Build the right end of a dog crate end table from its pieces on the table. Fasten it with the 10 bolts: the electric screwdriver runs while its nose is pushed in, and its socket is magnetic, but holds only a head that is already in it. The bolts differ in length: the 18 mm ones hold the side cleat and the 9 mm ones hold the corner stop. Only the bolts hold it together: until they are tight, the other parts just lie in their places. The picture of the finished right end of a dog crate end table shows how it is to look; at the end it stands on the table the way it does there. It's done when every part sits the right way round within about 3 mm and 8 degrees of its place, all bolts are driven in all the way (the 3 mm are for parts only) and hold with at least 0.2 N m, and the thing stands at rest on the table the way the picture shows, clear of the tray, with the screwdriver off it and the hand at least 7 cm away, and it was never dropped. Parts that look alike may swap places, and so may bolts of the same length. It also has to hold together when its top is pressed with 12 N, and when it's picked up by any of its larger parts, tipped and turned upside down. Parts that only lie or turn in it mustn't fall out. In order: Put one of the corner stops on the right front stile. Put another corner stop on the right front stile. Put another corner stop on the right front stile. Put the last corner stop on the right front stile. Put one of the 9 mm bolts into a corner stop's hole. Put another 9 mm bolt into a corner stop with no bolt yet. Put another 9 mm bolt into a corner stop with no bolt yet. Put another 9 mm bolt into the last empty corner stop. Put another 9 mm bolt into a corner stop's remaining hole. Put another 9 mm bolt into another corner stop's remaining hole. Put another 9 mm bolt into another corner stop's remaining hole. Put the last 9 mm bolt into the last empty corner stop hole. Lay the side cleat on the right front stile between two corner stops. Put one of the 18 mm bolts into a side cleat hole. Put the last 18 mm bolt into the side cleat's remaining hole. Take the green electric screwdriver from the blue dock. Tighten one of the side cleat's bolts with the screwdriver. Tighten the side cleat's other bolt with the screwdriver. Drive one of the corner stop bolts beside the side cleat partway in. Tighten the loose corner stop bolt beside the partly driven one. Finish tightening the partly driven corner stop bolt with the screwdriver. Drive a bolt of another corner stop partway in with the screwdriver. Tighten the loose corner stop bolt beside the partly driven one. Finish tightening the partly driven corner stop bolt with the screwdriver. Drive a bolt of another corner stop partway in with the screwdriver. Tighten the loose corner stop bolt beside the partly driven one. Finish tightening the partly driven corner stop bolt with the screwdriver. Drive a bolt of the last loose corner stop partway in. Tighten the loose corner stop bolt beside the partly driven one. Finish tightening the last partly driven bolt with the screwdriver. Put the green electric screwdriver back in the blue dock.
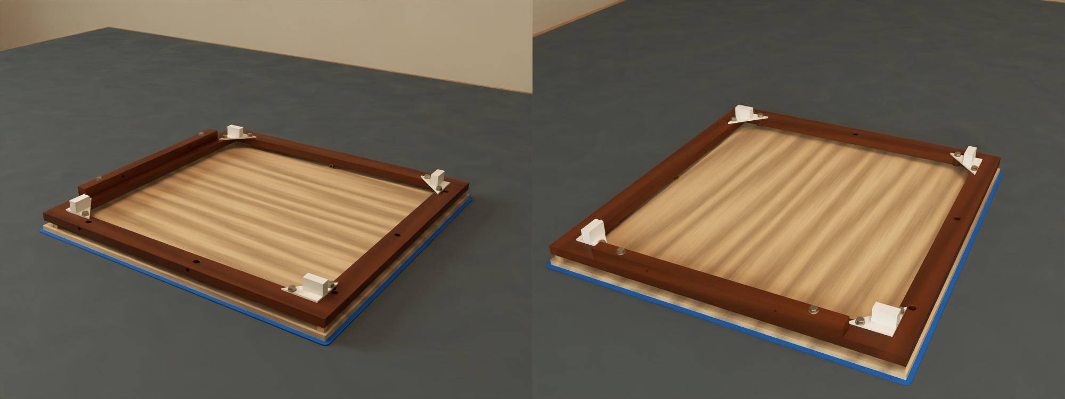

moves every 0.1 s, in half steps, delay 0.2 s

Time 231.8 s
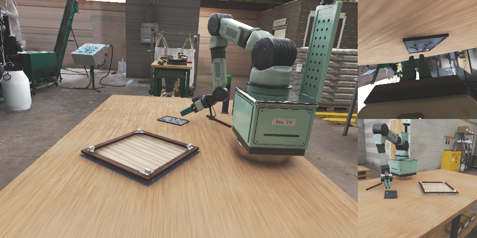C517 R514585565421554529467501406013e553472558

R497530500
R500520503
R500510500
hold
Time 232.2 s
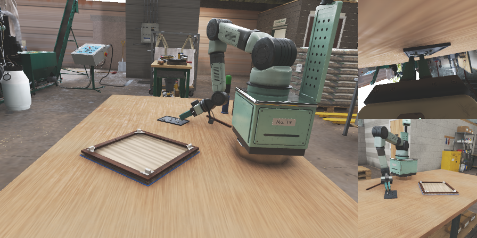C517 R513591565421554528467500406013e552478560

hold
R500500500500500500487
hold
hold
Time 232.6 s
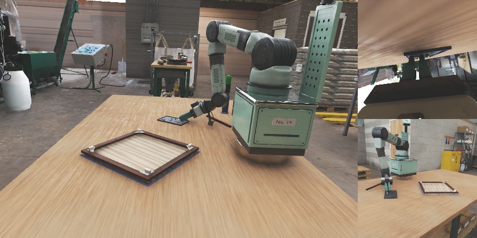C517 R513592565421554528467500406013e552480560

hold
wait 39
R500490500
R500470500
R502460496499500496500
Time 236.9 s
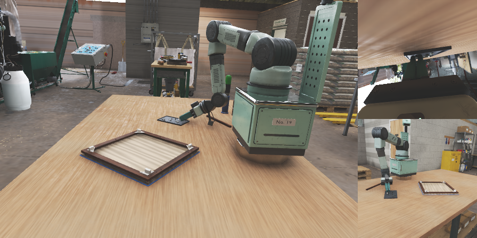C517 R513592565421554528467500406006e552480560

R502462487497500491500
R502474476495500483500
R500490465491498473500
R501500458488500467500
